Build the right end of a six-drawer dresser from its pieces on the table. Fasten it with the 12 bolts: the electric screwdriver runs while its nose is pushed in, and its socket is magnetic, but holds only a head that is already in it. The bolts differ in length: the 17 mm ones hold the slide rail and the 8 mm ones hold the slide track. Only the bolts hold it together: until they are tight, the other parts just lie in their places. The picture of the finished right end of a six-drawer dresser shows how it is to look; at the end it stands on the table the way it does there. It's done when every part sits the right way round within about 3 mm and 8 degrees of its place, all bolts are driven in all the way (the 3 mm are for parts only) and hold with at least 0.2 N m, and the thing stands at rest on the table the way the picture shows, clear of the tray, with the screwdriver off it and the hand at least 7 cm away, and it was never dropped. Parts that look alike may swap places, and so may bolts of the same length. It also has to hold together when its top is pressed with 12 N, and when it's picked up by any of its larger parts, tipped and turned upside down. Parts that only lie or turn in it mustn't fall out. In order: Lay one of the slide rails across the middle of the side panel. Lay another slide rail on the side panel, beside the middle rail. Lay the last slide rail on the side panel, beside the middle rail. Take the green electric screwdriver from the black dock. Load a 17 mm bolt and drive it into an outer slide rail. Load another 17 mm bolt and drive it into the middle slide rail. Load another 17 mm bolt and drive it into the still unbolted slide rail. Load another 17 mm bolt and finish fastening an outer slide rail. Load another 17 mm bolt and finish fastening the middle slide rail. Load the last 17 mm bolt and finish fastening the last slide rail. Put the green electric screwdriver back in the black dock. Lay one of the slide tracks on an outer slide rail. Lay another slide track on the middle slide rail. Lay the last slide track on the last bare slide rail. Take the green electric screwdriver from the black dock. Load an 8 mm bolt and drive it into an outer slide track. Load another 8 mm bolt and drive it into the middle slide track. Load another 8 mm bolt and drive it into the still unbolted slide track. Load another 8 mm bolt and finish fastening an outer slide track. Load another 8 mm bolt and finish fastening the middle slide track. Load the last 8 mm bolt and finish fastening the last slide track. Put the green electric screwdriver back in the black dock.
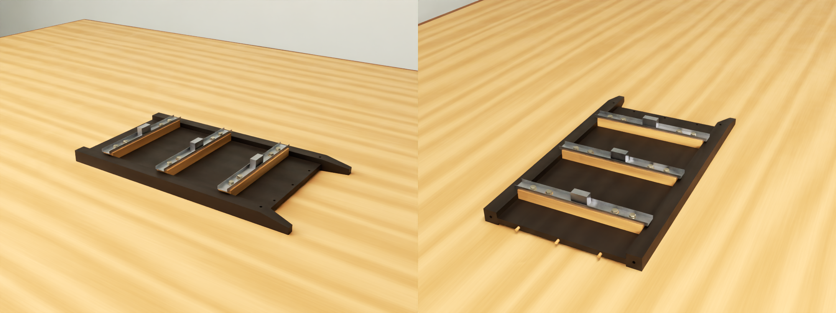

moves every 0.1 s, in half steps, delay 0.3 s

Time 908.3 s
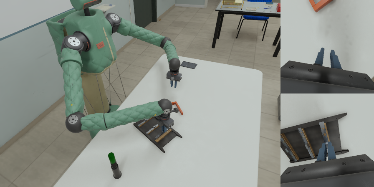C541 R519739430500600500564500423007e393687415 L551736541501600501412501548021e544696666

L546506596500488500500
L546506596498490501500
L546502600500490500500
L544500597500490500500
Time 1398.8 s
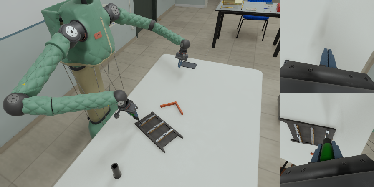C541 R473717447529593524414515548031e336642408 L571739614477596486406482528002e514674727

R510436513500500500500 L437494418505452534500
R529440529497500502500 L448490409506452535500
R552450546493500508500 L455490399507452537500
R567462560493500510500 L466492396510452537500
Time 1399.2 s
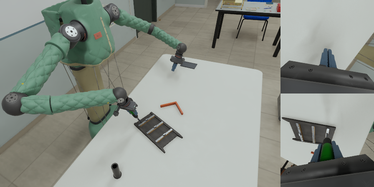C541 R473710447528593523414514548031e335640408 L555738599463590478408461494002e512683722

R571466567491500512500e629556497 L467494395514454539500
R572466571491500512500 L467496395515456541500
R572464571490500510500 L466496396516458543500
R571462569490500510500 L467494398519460543500
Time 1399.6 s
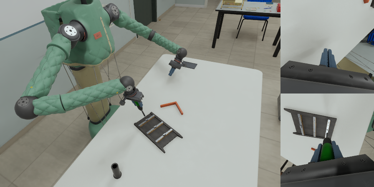C541 R484701456522596519413511548031e348647407 L546737578449580469430440462002e513694708

R573458568491500512500 L468492397519462543500
R572460566491500512500 L472490399520464545500
R570464568491500512500 L473488396523464545500
R569464566490500510500 L472488399525468544500
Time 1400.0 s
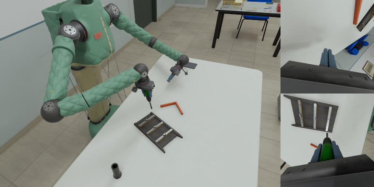C541 R499695470514598512412507547031e375656408 L540736556436567462465431437002e514705690

R567466567490500510500 L469490398524470547500
R560474560492500509500e618484535 L470490398526472548500
R547486547493500508500e591460522 L471488397527474547500
R530498527 L469486394530476547500
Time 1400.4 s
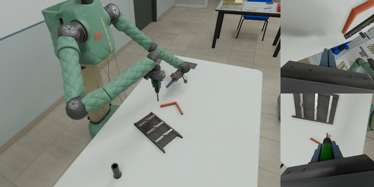C541 R514688483506600505412503547031e404659413 L534735534426551456505439421002e514713671

R511508512498500501500 L466488391531480549500
R497510502 L466490391530482550500
L468488397528484549500
L473488420525488541500
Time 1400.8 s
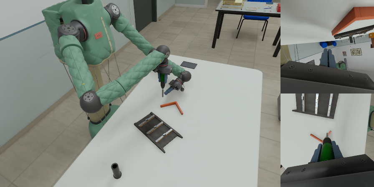C541 R524687491501600501412501547031e422653418 L528733512420534451537464414002e512718652

L481488447519492529500
L491490474511496514500
L498494494504498505500
hold
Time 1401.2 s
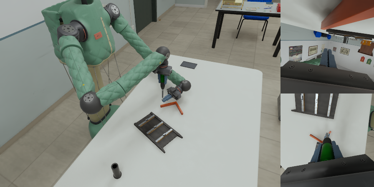C541 R523688491501600501412501547031e422654418 L523731492416517448552496415002e508720633

R500496503
hold
hold
hold
hold
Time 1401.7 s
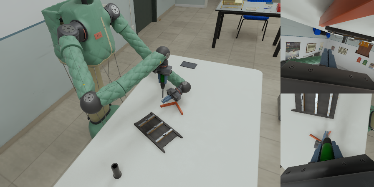C541 R523688491501600501412501547031e422654418 L522730490416515448553500415002e507721630

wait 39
R498500501
R497508500
R496516498
R496516498
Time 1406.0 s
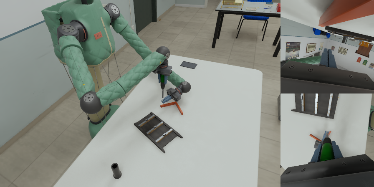C541 R523688491501600501412501547031e422654418 L522730490416515448553500415002e507721630

R496512501
R497508502
R498506501
R498506501
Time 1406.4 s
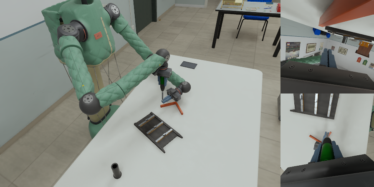C541 R523692490501600501412501547031e420656418 L522730490416515448553500415002e507721630

R500506503
R500504503
R501506504
R501508504
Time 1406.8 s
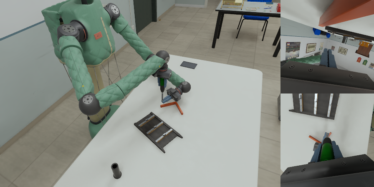C541 R523694490501600501412501547031e420657418 L522731490416515448553500415002e507721630

R501508504
hold
R500500503
R500494503
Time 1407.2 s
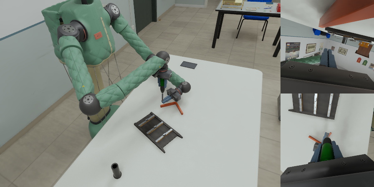C541 R523695490501600501412500547031e420657419 L522731490416516448553500415002e507721630

R498492504
hold
hold
R500498503
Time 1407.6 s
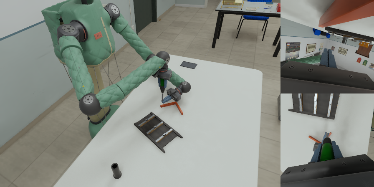C541 R523695490501600501412500547031e420657419 L522731490416515448553500415002e508721630

hold
Re505540516
hold
hold
hold
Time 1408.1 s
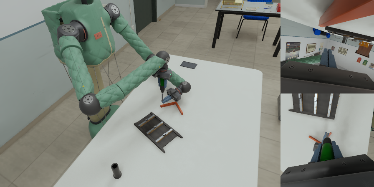C541 R523695490501600501412501547031e420657419 L522730490416515448553500415002e507721630

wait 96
L498496504498500501515
L498496504498500501512
hold
L498496501500500500500
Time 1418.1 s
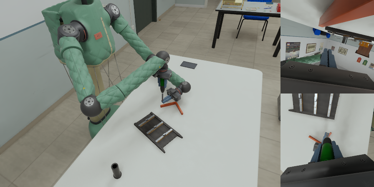C541 R523695490501600501412501547031e420662420 L522731490416515448553500415002e508721630

hold
hold
L505496506
L513494515
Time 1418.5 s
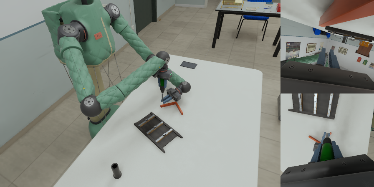C541 R523695490501600501412500547031e420662420 L522730490416515448553500415014e507721630

R495496496 L526494525
R487498480 L539494536503500498500
R476502458 L545494551508500494500
R462506436 L546496576516498491500
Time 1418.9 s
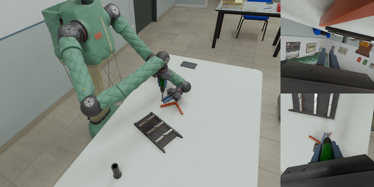C541 R523695490501600501412501547031e420662420 L523730491416515448553500415014e508721631

R455508422 L543502595522496489500
R453510416 L542504603525496487500
R453510410 L543504605525496484500
R452510411 L543500602524496485500
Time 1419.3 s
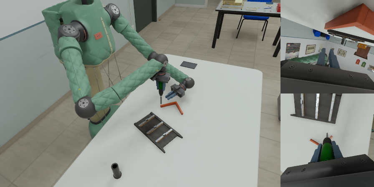C541 R519697482501600501412501547031e411661417 L532730501417521448554503416014e512718639

R452510411 L544502600525496487500
R453510413 L545502598525496487500e530456567
R454508417 L544504597524494485500
R455508419 L546504600524494485500
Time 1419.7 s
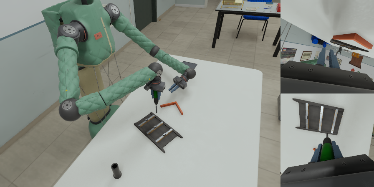C541 R509700463501600501412500547031e394658411 L541731522422538451557512419014e518712658

R461512427 L549504600524492485500
R471520444e470490497 L549504600521492485500
R485528469 L546506600521492485500
R494530489 L544506600523492483500
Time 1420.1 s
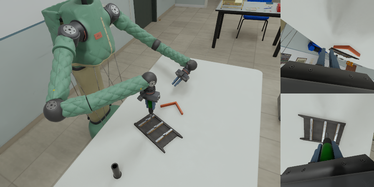C541 R499703445501600501412500547031e378653407 L551732542429554456563520425014e523703674

R498526501 L544504600523490483500
R500512503 L546502600521490485500
R498504501 L548502602521490485500
R498498501 L552502604521490482500
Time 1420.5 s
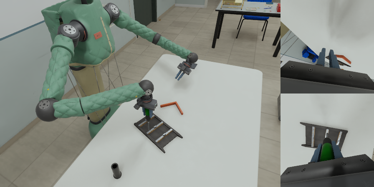C541 R495709437501600501412500547031e371652407 L561734563439569461570524432014e524694690

L551502602521488482500
L544500597520488483500
L544500597520488483500
L547502597519488481500
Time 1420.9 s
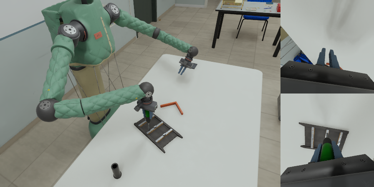C541 R495711437501600501412501547031e371653407 L571735583450581469577525442014e524685704

L550502598519488481500
R498496501 L548500599519488481500e496462538
L548498599519488481500
L549498600517486480500
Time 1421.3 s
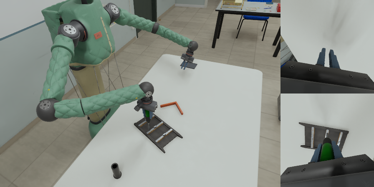C541 R496711437501600501412501547031e371653407 L581736603464590477585522452014e522676715

L548498602516486481500
L545500601515486479500
L541502596515488479500
L543504598515486479500
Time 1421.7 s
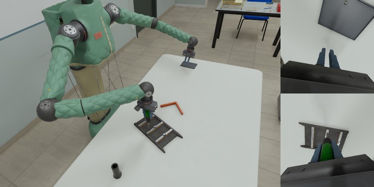C541 R496711437501600501412500547031e371653407 L591736624478596486592516463014e519667726

L536510585513488483497e493478520
L526522563509492486507
L517532537506496491500
L506532511502498496514
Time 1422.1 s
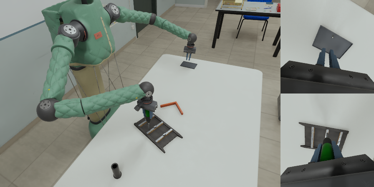C541 R496711437501600501412501547031e372653407 L601737645493600495596506473014e515660735

L500524500
L496510498500500500486
hold
hold
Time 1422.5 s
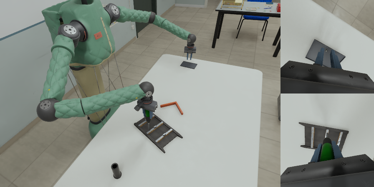C541 R496711437501600501412500547031e372654407 L606744654499600499597500478025e514658737

hold
hold
L499496498
hold
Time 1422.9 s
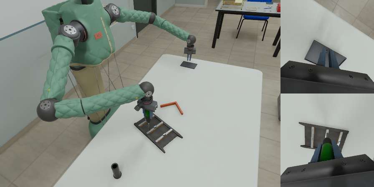C541 R496711437501600501412501547031e372653407 L605745654499600499597501478011e514659736

hold
hold
hold
hold
hold
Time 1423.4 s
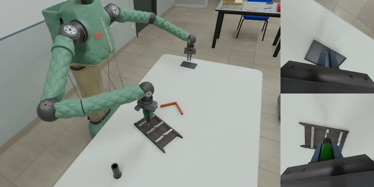C541 R496711437501600501412500547031e372653407 L605745653499600499597501478011e514659736

hold
hold
hold
hold
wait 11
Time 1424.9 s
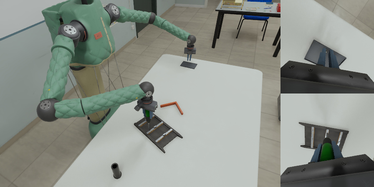C541 R496711437501600501412500547031e372653407 L605745654499600499597501478011e514659736

hold
hold
hold
hold
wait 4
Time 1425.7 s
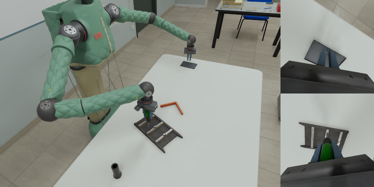C541 R496711437501600501412500547031e372653407 L605745654499600499597501478011e514659736

hold
hold
hold
hold
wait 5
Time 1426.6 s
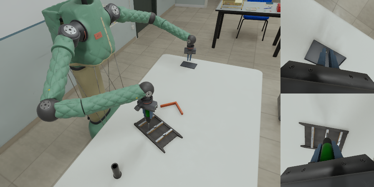C541 R496711437501600501412500547031e372653407 L605745654499600499597501478011e514659736

hold
hold
hold
hold
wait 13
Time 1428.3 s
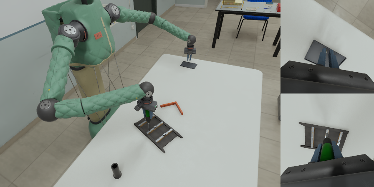C541 R496711437501600501412500547031e372653407 L605745654499600499597501478011e514659736

hold
hold
hold
hold
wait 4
